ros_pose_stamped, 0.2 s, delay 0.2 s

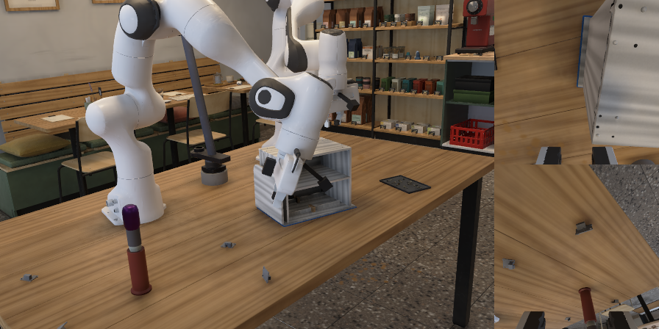R 630 -330 947, -18 -35 -92, 71 -69 13, 50. L 431 155 1007, 0 -1 -100, -23 -97 1, 24. Camera 1325 -1063 1343, -70 65 -30, 69 72 -6
right_pose: {position: {x: 0.6304, y: -0.3302, z: 0.9470}, orientation: {x: 0.908, y: 0.368, z: -0.151, w: 0.132}}
right_gripper: {position: 0.0500}
left_pose: {position: {x: 0.4312, y: 0.1548, z: 1.0074}, orientation: {x: 0.993, y: -0.117, z: 0.000, w: 0.004}}
left_gripper: {position: 0.0243}

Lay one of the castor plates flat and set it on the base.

right_pose: {position: {x: 0.6335, y: -0.3660, z: 0.8620}, orientation: {x: 0.828, y: 0.487, z: -0.232, w: 0.154}}
left_pose: {position: {x: 0.4317, y: 0.2556, z: 1.0091}, orientation: {x: 0.996, y: -0.088, z: -0.001, w: 0.002}}
